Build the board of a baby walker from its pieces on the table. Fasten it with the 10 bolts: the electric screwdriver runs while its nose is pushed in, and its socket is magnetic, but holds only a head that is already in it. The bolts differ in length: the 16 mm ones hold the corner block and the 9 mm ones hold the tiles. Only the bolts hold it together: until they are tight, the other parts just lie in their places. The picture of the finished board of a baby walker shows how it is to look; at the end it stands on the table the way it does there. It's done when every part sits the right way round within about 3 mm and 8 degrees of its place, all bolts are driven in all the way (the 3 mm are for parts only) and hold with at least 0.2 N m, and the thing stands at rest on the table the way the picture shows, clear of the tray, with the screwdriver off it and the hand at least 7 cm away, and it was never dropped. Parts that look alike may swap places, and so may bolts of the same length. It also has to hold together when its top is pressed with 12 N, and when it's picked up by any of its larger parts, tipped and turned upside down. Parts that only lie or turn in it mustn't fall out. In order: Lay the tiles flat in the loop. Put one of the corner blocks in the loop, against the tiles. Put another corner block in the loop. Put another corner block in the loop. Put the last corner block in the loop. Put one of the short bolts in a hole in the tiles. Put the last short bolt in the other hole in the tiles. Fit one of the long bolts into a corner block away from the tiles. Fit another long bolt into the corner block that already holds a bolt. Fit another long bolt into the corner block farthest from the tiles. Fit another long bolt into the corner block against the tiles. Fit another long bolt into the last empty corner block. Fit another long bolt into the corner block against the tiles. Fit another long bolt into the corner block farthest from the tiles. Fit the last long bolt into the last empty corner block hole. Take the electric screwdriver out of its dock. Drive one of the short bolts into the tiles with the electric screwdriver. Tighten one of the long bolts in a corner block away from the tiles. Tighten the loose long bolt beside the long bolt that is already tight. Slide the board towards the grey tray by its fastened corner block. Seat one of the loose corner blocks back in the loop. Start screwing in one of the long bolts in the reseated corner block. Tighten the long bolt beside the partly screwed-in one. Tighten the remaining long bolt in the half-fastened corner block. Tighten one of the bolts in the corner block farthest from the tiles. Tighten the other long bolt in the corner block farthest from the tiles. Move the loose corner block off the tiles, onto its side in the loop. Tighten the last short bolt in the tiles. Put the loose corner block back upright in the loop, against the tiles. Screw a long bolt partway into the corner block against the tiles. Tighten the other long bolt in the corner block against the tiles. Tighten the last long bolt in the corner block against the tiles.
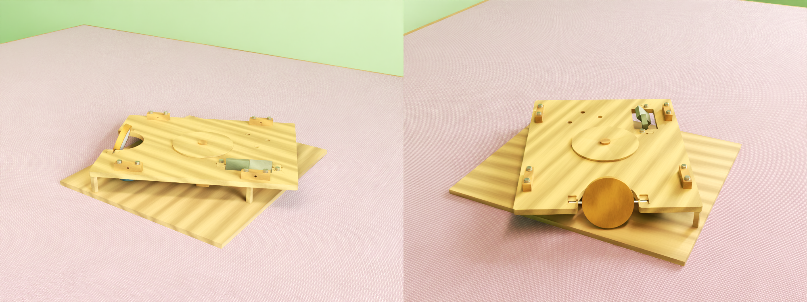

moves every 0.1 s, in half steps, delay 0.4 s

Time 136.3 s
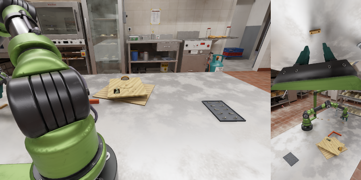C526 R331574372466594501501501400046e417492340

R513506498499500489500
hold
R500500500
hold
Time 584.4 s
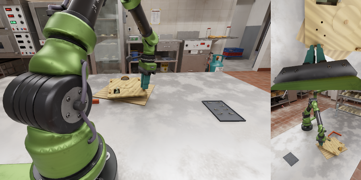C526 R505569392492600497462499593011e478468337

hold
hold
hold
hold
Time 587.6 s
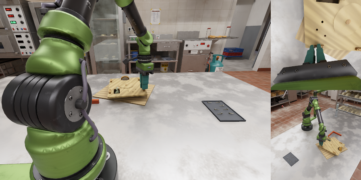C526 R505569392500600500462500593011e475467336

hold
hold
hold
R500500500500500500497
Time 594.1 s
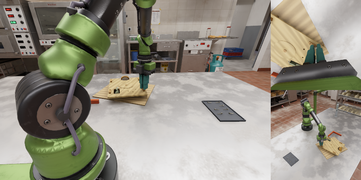C526 R505569391499600500579501439010e498469327

hold
hold
hold
hold
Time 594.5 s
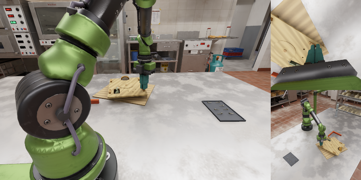C526 R505569391499600500579501439006e498469327

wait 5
R500500500500500500497
R499502499
R500504500500512500500
R500504500500534500507
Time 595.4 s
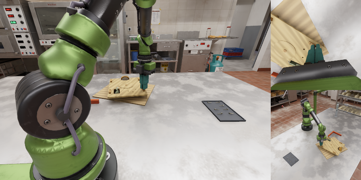C526 R505569391499600500579501439006e498469327

R500504500500562500500
R500504500500590500500
R500504500500608500500
R500506500500614500500
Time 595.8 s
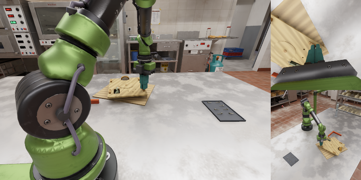C526 R505569391500600500577501436005e497469327

R500506500499616501500
R500506500499616501500
R500506500499616499500
R500506500499614499500
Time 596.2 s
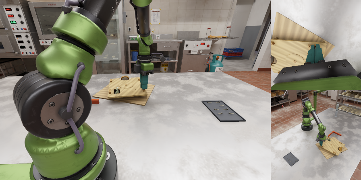C526 R505569391500600501528501404005e494468328

R501506499500614500500e485500508
R501504499501614501500
R501504499500616500500
R500504497499616501500
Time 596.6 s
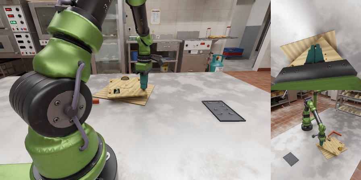C526 R505569392500600500448500415005e488467330

R500504497499614501500
R500504497499614501500
R500504497499616501500
R499504499500616500500
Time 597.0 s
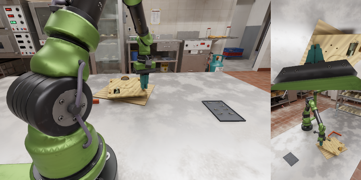C526 R505569392500600501402500481005e484466332

R500504500499614499500
R500504500499614501500
R500504500500616500500
R500504500500616500500
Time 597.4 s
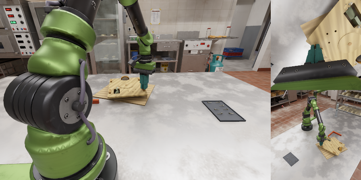C526 R505569392500600501420499560005e479466334

R500504500500614500500
R500504500500614500500
R500504500500616500500
R500504500500616500500
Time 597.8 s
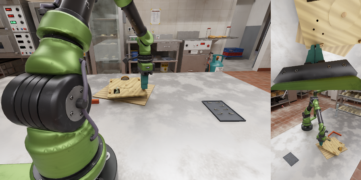C526 R505569392500600500480500598006e473467337

R500504500500614500500
R501504501501614499500
R501504501501614499500
R501504501500616500500
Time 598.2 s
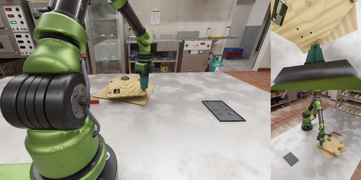C526 R505569391500600500568500574006e468469339

R501504501500604500500
R501504501500580497500
R501504501500550497500
R501504501501524499500
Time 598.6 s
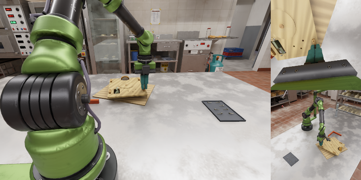C526 R505569391500600500600500500006e461471342

hold
hold
hold
R501504501500500500515
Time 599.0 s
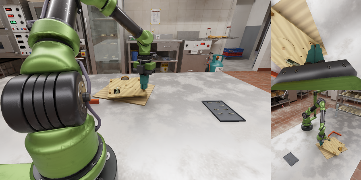C526 R505569391500600500583500444006e455474345

R501504501500500500504
hold
hold
R500502500501500499497
R500498500501500499497
